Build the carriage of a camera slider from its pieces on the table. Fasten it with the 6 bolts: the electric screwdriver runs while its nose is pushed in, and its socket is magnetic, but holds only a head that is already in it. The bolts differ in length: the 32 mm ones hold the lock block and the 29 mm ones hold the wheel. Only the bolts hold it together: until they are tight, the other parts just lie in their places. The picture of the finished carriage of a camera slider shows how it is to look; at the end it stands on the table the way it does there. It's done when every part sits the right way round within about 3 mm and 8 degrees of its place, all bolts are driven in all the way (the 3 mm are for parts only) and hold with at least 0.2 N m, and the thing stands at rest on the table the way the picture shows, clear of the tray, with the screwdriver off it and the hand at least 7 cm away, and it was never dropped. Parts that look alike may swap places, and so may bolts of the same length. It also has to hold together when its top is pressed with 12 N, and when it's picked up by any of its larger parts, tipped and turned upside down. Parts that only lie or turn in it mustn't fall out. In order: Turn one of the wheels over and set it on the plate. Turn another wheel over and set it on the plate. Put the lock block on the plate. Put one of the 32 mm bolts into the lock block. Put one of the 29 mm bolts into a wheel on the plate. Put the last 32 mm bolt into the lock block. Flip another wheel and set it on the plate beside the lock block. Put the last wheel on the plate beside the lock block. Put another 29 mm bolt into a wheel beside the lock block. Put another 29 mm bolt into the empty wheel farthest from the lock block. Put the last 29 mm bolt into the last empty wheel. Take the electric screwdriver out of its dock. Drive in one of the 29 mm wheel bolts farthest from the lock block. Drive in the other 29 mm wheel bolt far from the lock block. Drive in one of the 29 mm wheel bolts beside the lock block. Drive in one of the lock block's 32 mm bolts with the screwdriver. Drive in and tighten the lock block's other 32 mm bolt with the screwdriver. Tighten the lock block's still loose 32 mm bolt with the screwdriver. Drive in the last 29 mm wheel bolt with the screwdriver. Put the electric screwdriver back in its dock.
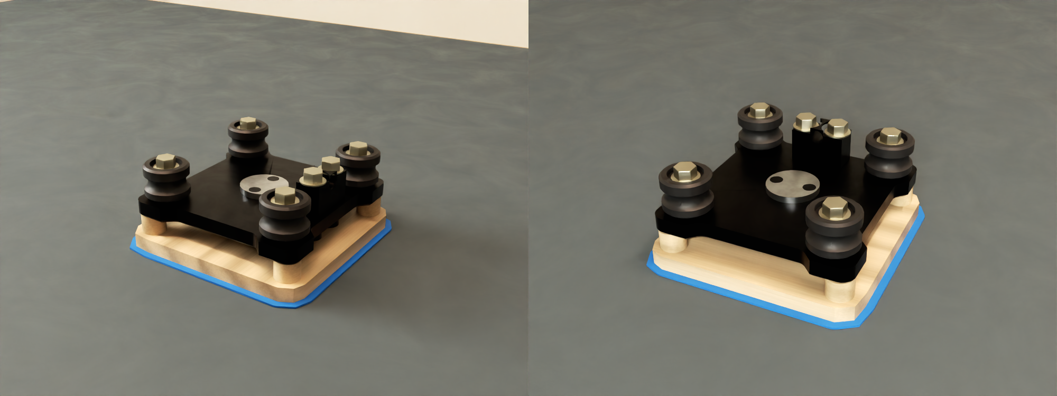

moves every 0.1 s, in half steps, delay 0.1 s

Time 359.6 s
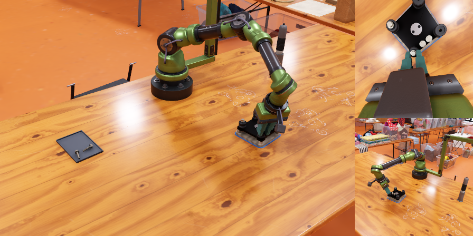C533 R568690529491593534597500524014e554619583

hold
hold
hold
hold
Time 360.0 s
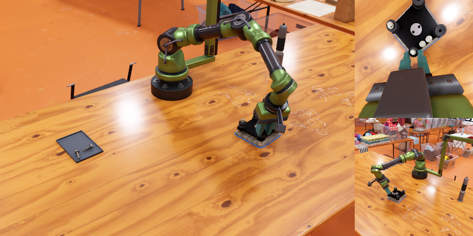C533 R568689530491593534597500524020e554619583

R500498500
R500494500
R500484500
R500476500
R500478500
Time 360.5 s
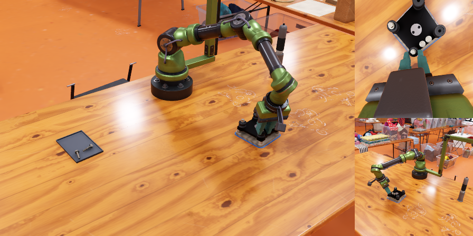C533 R568687530491594534597500524020e553618583

R500488500
hold
R500498500
hold
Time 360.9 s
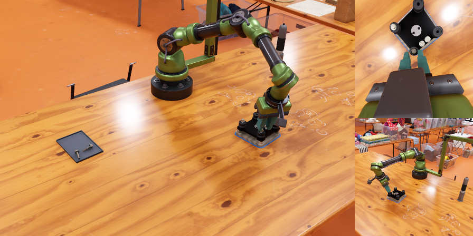C533 R568684530491593534597500524020e553617583

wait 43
R500498500
R491492496500498500500
R479484490499492498500
R460478482497482499504
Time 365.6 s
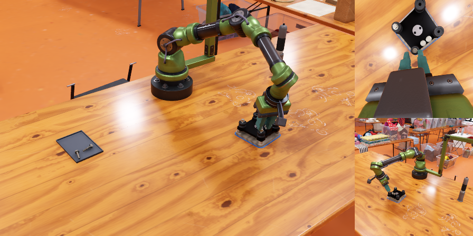C533 R566683529491594534596500527020e552616583

R439478473496472500500
R425480467495466498503
R415482465494464496500
R413486466495462496504
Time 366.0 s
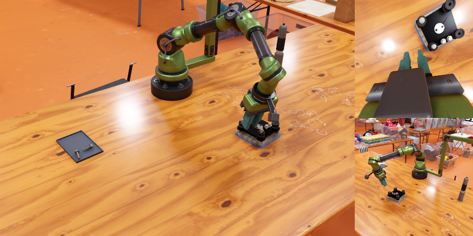C533 R550678522485595527587500549024e547609582

R412490469496462497500
R413492470495462498500
R412494473494462496503
R411496476495462496504
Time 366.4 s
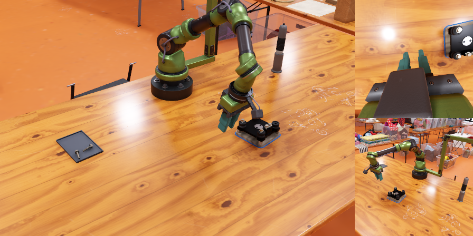C533 R531676515481596518569500572026e540603580

R410496478497462495500
R412498482497462495500
R411500485495462496500
R410502487497462495503
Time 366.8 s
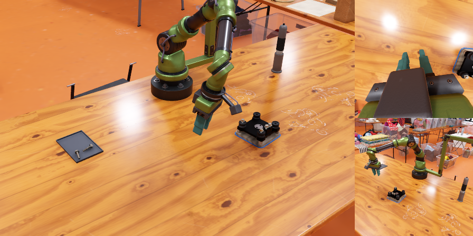C533 R509676511481598509542500591031e532597579

R410504492497464495500
R410506495497464495500
R411508496499462494500
R411510501499462494500
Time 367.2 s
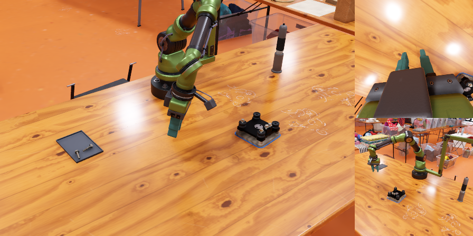C533 R489678509484599503514500599030e521592577

R411510503499462494500
R411512505501462493505
R412514509501462493500
R414516512501462493500
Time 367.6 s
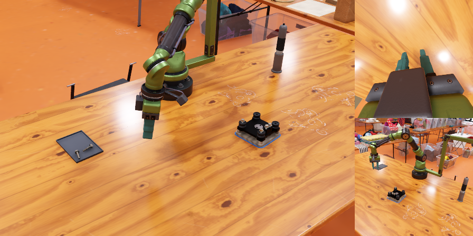C533 R471680511488599499489500599036e509589574

R416518516502462495497
R415522519502462495500
R416524520502462495500
R418524524502462495500
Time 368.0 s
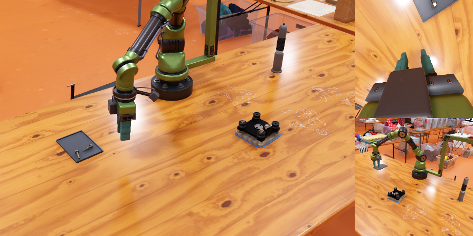C533 R452685515493600498461499592033e495589571

R420526528504462494500
R424530528504464494500
R429534527504466495500
R442536523503472496500
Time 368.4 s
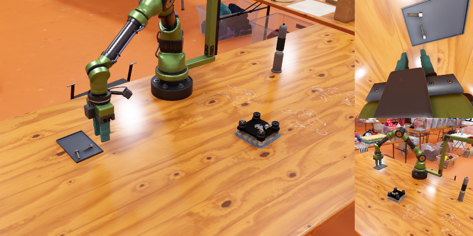C533 R434692521498600500435499576033e482592569

R462532513502482499500
R480524506500492500500
R493514504
hold
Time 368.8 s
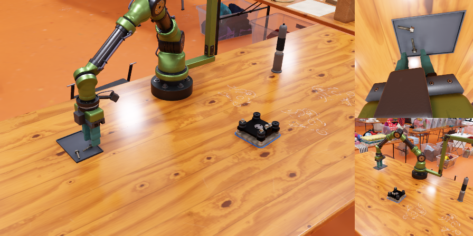C533 R430697522499600500431499572033e477595567

hold
hold
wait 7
R500502500500498500490
R500506500502500499500
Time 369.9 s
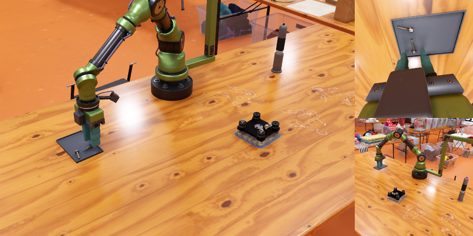C533 R430697523499600500430499572033e477595567

R501510502501502497500
R501510502
R501510502
R501512502
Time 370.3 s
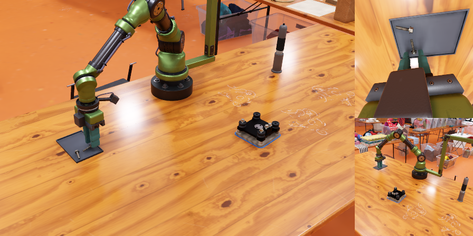C533 R430699523500600500431500572023e476596566

R500512500
R500510500
R500510500
R500512500
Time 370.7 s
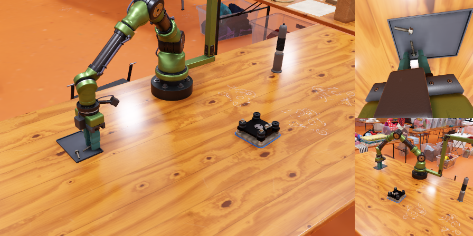C533 R430701523500600500431500572023e476597566

R500500500
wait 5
R500500500500500500477
hold
hold
hold
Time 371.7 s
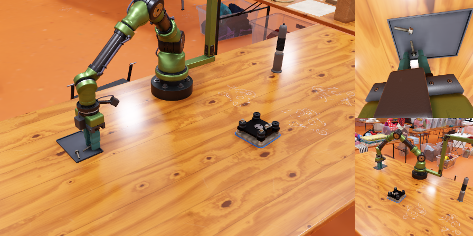C533 R430701523500600500431500572023e476597566

hold
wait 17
R500498500
R502492499
R508480498502500499500
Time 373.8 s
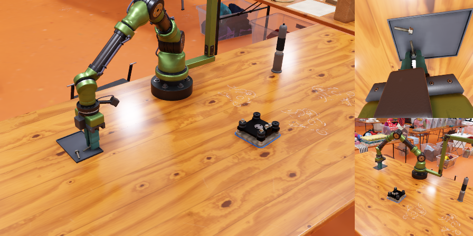C533 R430701523500600500431500572013e476597566

R522468500504502495500
R546458499508506489500
R571456498512508485500
R589458497517508480500
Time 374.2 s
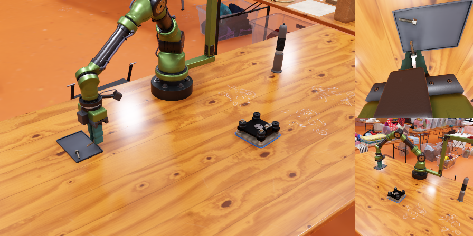C533 R438693523506600504433501574013e480593568

R601462500519510477500
R606466504519510477500
R606470509519510477500
R606472513519510475500
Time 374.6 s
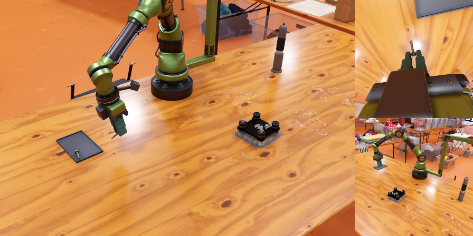C533 R460685523522596517439500579013e486591569

R604472519518510473500
R605476520518510473500
R602478524518512473500
R603478530517512471500
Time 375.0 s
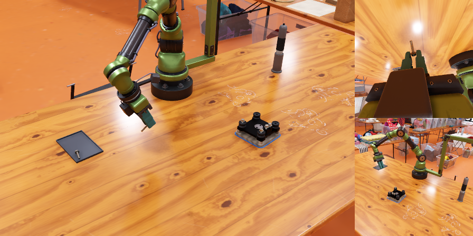C533 R486679528545585528446501584013e489589572

R600478534514512470500
R599478535514512470500
R596482538516510469500
R592484543514510470500
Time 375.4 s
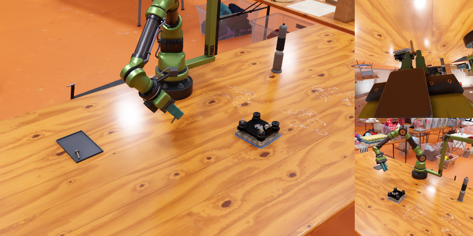C533 R505675535562572531453502588013e492586575

R588488545514512470500
R585490547514512470500
R582492550511512469500
R578496552511512469500
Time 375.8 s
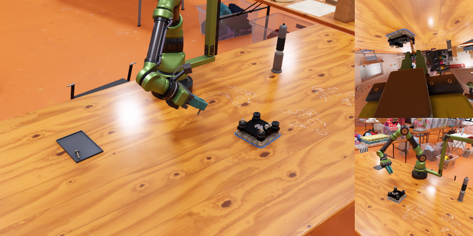C533 R527672547581549531463502593013e494584578

R575500554511512469500
R569502557509512469500
R562506556507510470500
R553514551507510474500
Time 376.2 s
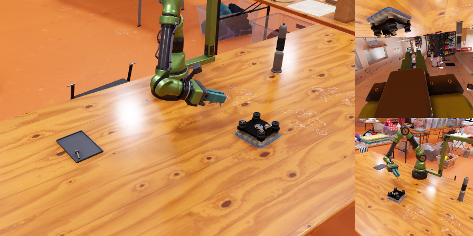C533 R543672559593527526472503596013e495586575

R541518540507508478500
R524520526503504485500
R514516513501502493500
R505510504
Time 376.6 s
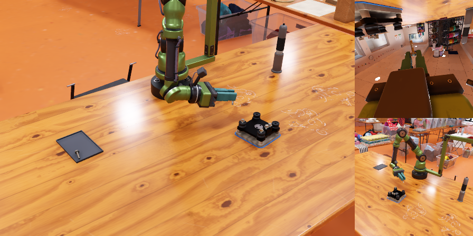C533 R549676565596515523476503597013e496592568

R501504502500500500500
hold
R500500500
hold
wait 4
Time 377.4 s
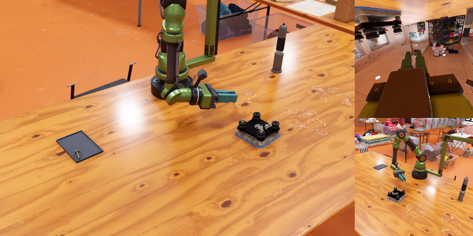C533 R549677565596515523476503597013e496592568

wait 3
R502500499
R512500496
R525500492
R545500486
R561500482
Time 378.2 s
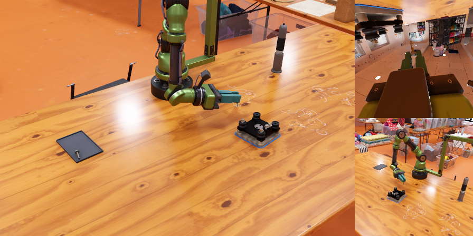C533 R555677564596514523476503597013e499593568

R567500481
R562504482
R546510485
R527514491
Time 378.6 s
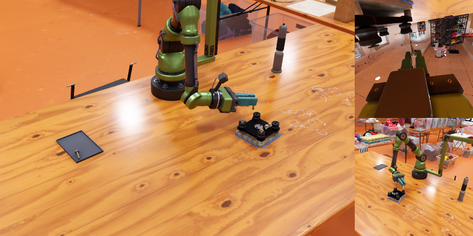C533 R568678560596514523476503597013e507595567

R512512496
R502508499
R500504500
hold
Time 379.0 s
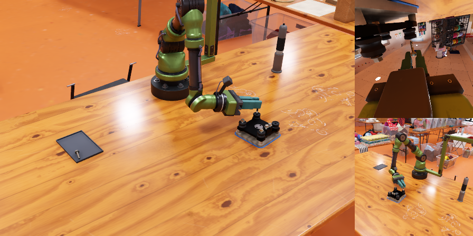C533 R569680560596515523476503597013e508596566

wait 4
R500502500
R498504501
R498506501
R500506500
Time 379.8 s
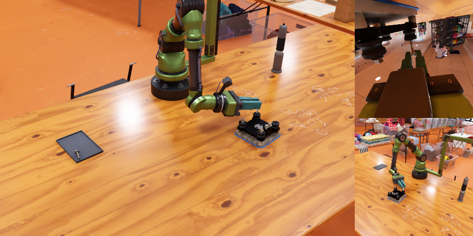C533 R569681560596514523476503597013e508597565

R499506498
R500508500
R500508500
R500500500
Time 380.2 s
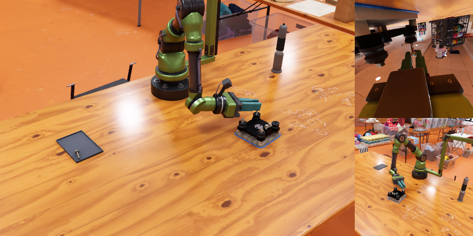C533 R569682560596514523476503597013e508598564

hold
hold
hold
hold
